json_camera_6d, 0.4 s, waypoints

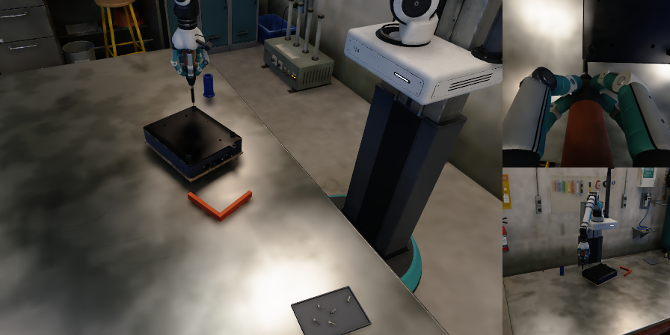R -204 -325 1248, -4 76 65, -99 -14 10, 30, tips 0 -22 145, 20 -6 146, 13 19 146, -15 20 146, -23 -7 146. Base. Camera 773, 2 -76 -65
{"arm": {"position": [-0.204, -0.325, 1.248], "rotation": [-0.162, 0.640, -0.751, -0.986, -0.136, 0.096], "gripper": 0.030, "thumb": [0.000, -0.022, 0.145], "index": [0.020, -0.006, 0.146], "middle": [0.013, 0.019, 0.146], "ring": [-0.015, 0.020, 0.146], "little": [-0.023, -0.007, 0.146]}, "base": [0.000, 0.000, 0.000]}

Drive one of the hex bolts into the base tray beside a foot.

{"arm": {"position": [-0.204, -0.323, 1.249], "rotation": [-0.162, 0.640, -0.751, -0.986, -0.137, 0.096], "gripper": 0.015, "thumb": [-0.002, -0.005, 0.136], "index": [-0.007, 0.002, 0.128], "middle": [-0.004, -0.001, 0.130], "ring": [0.000, -0.008, 0.126], "little": [0.007, 0.007, 0.125]}, "base": [0.000, 0.000, 0.000]}
